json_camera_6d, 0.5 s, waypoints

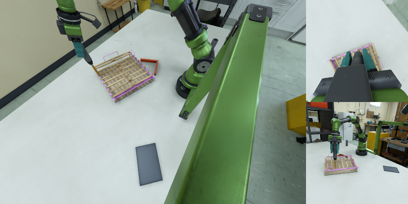R -343 -236 478, -29 56 78, -43 -80 41, 35. Camera 528, 0 -47 -88
{"arm": {"position": [-0.343, -0.236, 0.478], "rotation": [-0.854, 0.215, -0.473, -0.430, -0.803, 0.412], "gripper": 0.035}}

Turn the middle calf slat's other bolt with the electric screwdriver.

{"arm": {"position": [-0.342, -0.233, 0.482], "rotation": [-0.855, 0.213, -0.473, -0.431, -0.800, 0.418], "gripper": 0.000}}
